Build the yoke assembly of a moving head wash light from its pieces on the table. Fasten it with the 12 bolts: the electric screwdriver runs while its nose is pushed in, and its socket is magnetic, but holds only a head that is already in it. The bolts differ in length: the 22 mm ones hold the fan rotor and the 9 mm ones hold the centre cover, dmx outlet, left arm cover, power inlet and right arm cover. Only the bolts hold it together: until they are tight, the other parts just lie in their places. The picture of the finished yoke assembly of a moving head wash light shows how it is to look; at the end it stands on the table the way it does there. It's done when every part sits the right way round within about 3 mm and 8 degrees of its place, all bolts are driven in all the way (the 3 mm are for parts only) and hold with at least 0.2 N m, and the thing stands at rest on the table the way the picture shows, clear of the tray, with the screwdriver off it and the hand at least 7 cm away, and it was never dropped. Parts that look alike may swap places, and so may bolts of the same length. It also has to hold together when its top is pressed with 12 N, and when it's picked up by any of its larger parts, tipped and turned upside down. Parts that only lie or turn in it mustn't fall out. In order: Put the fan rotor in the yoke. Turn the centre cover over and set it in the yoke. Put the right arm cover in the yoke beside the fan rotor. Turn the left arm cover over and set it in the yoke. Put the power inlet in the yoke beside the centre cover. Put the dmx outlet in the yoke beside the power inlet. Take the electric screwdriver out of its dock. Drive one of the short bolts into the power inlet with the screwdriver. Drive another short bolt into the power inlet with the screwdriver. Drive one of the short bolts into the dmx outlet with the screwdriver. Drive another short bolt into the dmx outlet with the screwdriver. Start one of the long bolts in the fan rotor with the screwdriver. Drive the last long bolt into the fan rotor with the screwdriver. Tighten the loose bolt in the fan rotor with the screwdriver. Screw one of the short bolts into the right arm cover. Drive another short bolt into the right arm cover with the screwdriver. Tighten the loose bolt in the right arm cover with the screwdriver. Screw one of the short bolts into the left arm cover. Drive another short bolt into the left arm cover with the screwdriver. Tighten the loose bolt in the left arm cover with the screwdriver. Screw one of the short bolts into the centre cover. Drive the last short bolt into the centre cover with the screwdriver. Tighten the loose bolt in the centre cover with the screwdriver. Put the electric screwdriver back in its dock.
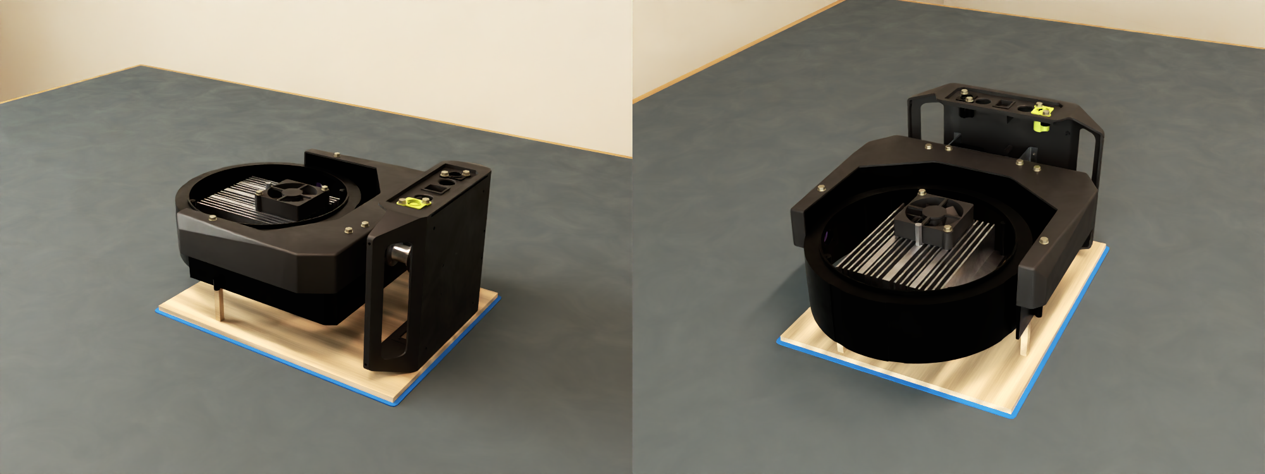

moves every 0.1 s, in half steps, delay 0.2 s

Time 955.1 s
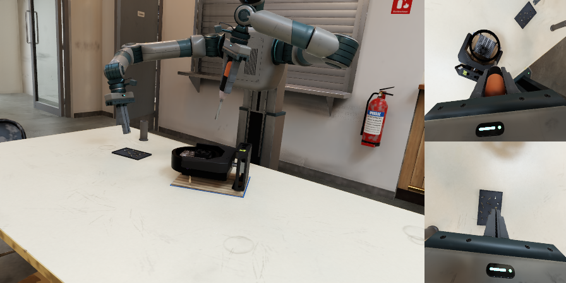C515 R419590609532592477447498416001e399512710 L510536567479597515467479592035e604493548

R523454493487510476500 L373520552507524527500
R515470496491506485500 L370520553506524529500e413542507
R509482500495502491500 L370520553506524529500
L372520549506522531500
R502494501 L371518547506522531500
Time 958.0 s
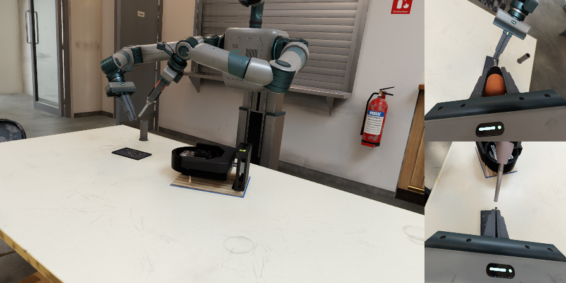C515 R424579608548580464439500420001e398515717 L444552593449576540518464592035e562517557

R502496501 L491504505
L497500503
hold
R504496502
hold
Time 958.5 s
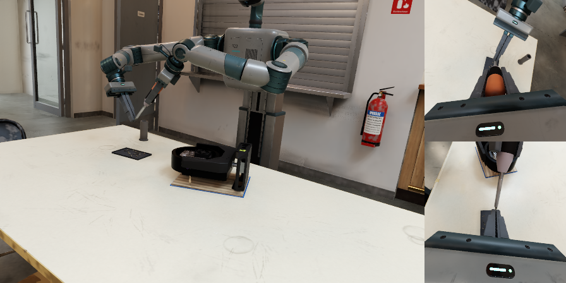C515 R424579608548580464439500420001e398514717 L442553594449576540518464592035e560518558

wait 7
L502498501
L502500501
L501502503
L501502503
L503500503
hold
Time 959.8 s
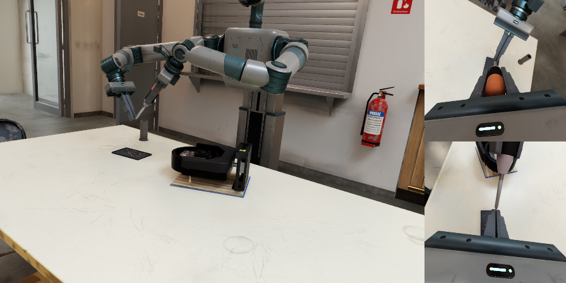C515 R424579608547580464439500420001e398514717 L441554594449576540518464592035e559518559

L501496503
hold
L498498504
L499500502496506505500
L502500501490516508500
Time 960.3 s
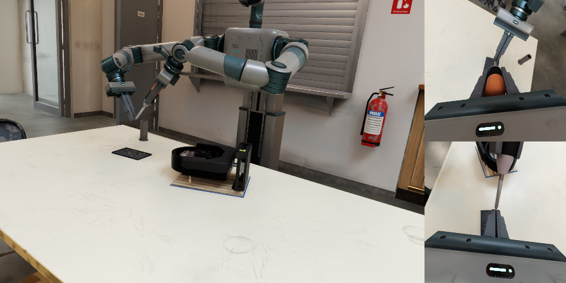C515 R424579608547580464439500420001e398514717 L441554595449576540518464592035e559518559

L504500500476536518500
L504498500463554527500
L504496500452572538500
L504496500446582541500
L503496499443588544500
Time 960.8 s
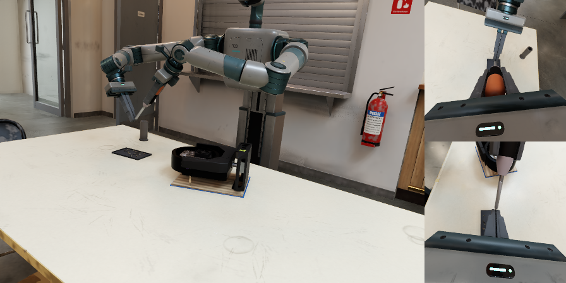C515 R424579608547580464439500420001e398514717 L441554595449576540547485587035e559519559

L503496499440590545500
L503498499443586544500
L502498501446580541500
L504498502456566535500
L504498502466552526500
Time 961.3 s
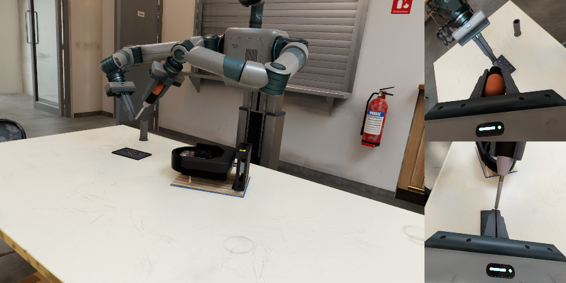C515 R424579608548580464439500420001e398514717 L441555594449576540585536539035e559520559

L504498502477532516500
hold
hold
L504498502500502500500
hold
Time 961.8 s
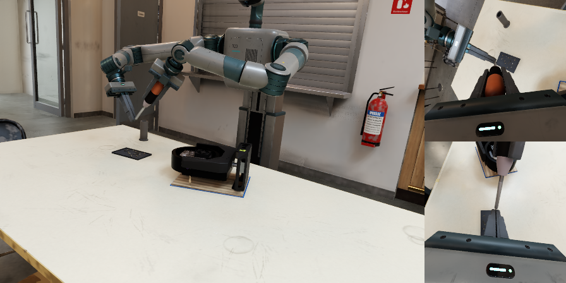C515 R424579608548580464439500420001e398514717 L441555595449576540585551511035e559520559

hold
hold
hold
hold
hold
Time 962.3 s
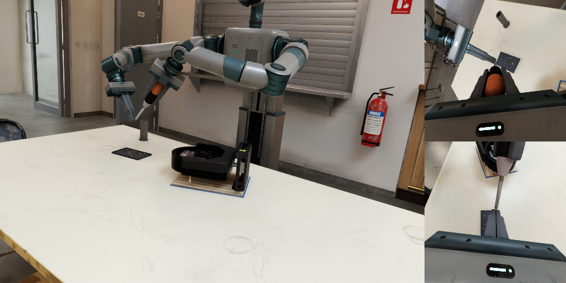C515 R424579608548580464439500420001e398514717 L441555595449576540585551511035e559520559

hold
R504498500500500500515
R504498500500500500508
hold
hold
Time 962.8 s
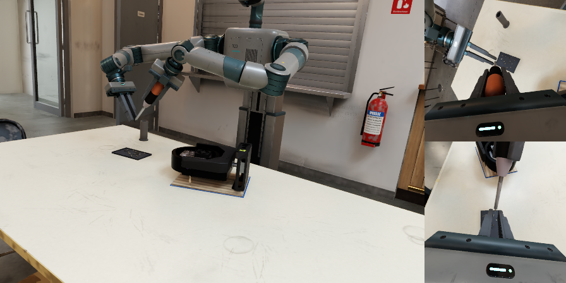C515 R424579608548580464440500420009e398514717 L441555595450576541585551511035e558520559

hold
R501494503
R498490504
R496488505
R498488505
R498490504
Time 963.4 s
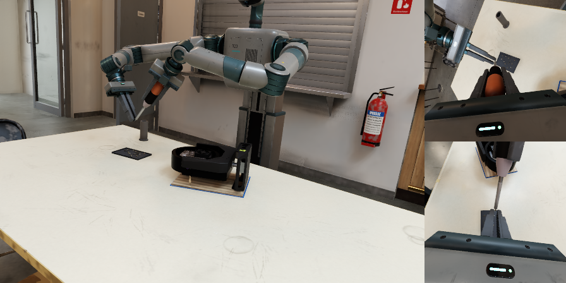C515 R423578608548580464440500420009e398514717 L441555595450576541585551511035e558520559

hold
hold
hold
hold
hold
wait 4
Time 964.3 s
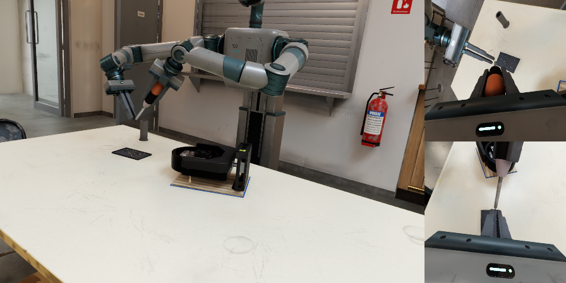C515 R423577608548580464439500420009e398514718 L441555595450576541585551511035e558520559

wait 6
R504498502500504500500 L506490496
R504502500505510498500 L512482492
R504508500511520496500 L525478483499496497500
R508514497519532491500e501492483 L543480473501488492500
R509520495527544488500 L565484459503478484500
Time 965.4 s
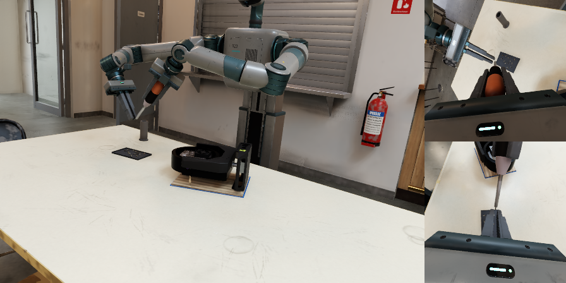C515 R423578608547580463436503423009e398514718 L442553594450576540586551511035e560519559

R511524494533554484500 L589488450505468474500
R511526494538560484500 L608490437506458468500
R511526496539564482500 L618492429508454464500
R511524496539564482500 L621492423508452464500
R511526496538566484500 L621488423508450464500
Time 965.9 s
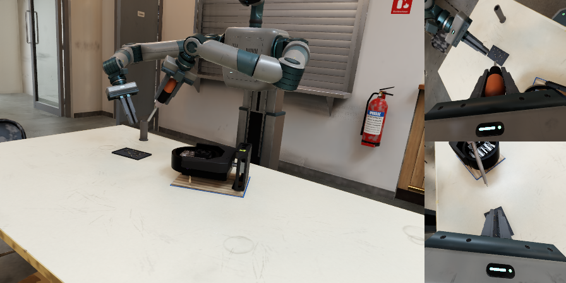C515 R425583607542584466414526456009e398512714 L460552583456584532588534533035e573513553

R510526493538566484500 L623486424506450463500
R509528495537568486500 L623486424505448465500
R509526495535568485500e505492465 L623488422502448466500
R511526496534568487500 L626488421501446468500
R510524493534568487500 L626486421499446469500e573460494
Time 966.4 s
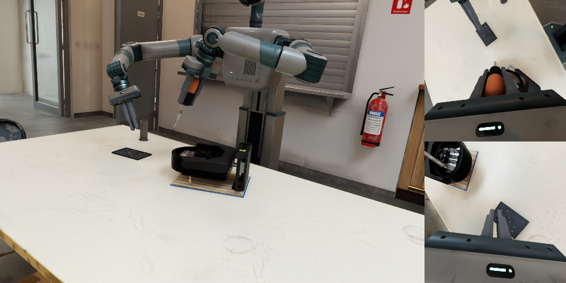C515 R426589606537588471410542510009e399510709 L485550566469592521575511565035e589505549

R510524493534568489500 L624486425498446471500
R509526495532570488500 L623484427495444472500
R509528495531570490500 L622484426493444473500
R509528495531570490500 L619484427493444473500
R509528495531572490500 L615486431494448475500
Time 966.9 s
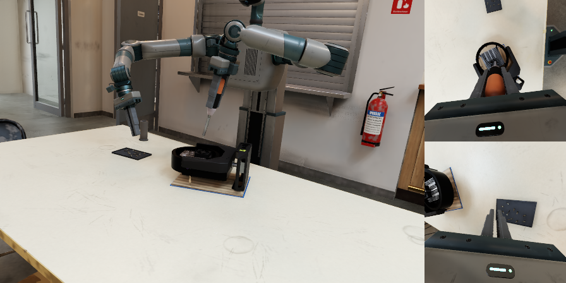C515 R428595604532591475432541561009e400509703 L510548550483598510545499590035e605497549

R508528497528572491500 L602486439495454478500
R510530498527572493500e510496463 L587488449493462481500
R507530499527572493500 L566490462496470485500
R508530497527572493500 L548492478496478489500e514488502
R505528498525574494500 L530494487499486493500
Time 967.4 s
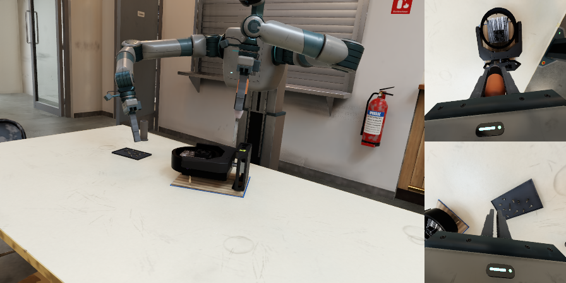C515 R430601603527594479471528591009e401509698 L529546537495600502516498599035e615494550

R508528497524574496500
R510528498524572496500
R509522495521568497500
R508518497519560498500
R505514498516550499500
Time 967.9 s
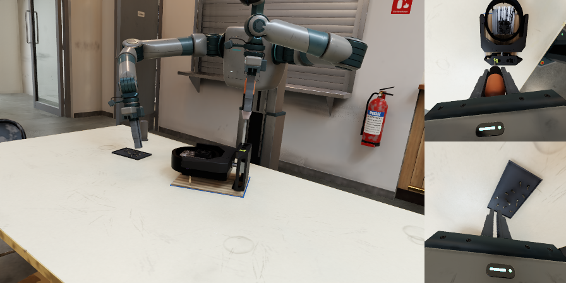C515 R431608602522596485528509596009e404508689 L534546535499600502507499600035e617493550

R505512498512540497500
R503508499508528497500
R502506501505518498500
hold
hold
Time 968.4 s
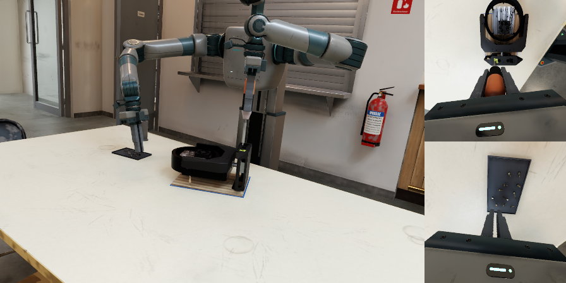C515 R432611601519597488554500584009e406509686 L534546535499600502508499600035e617493550

hold
hold
hold
hold
hold
hold
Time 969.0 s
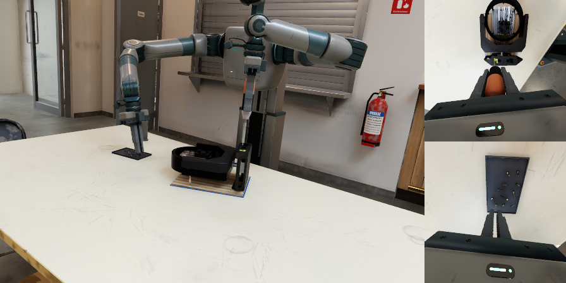C515 R432611601519597488555499583009e406509685 L534546535499600502508499600035e617493550

hold
hold
hold
hold
hold
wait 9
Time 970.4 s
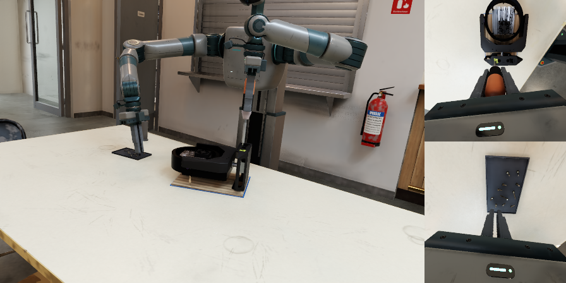C515 R432611601519597488555499583009e406509685 L534546535499600502508499600035e617493550

hold
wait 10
R500500504
R498504504499498502500
R498508504
R501510503
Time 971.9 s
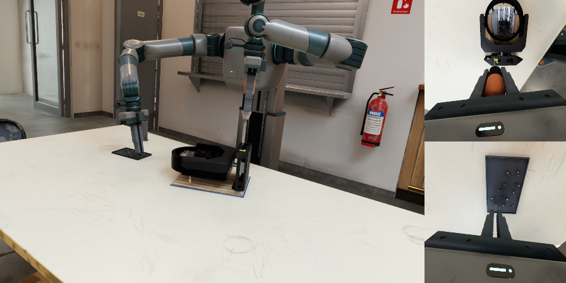C515 R432612601519597488555500583009e406509685 L534546535499600502508499600035e617493550

R503510503
R502510505
R500512504
R499514502
R502512501498498499500
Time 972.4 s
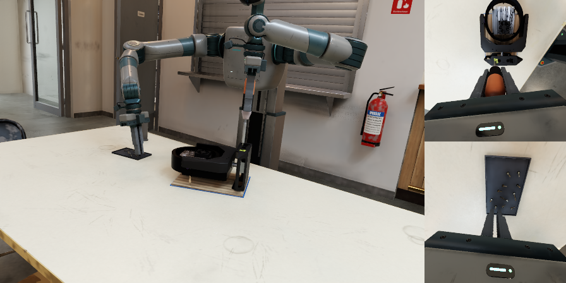C515 R432614601519598488554500584009e407511685 L534546535499600502508499600035e617493550

R502510501
R501506503
R498504504
R499502502
hold
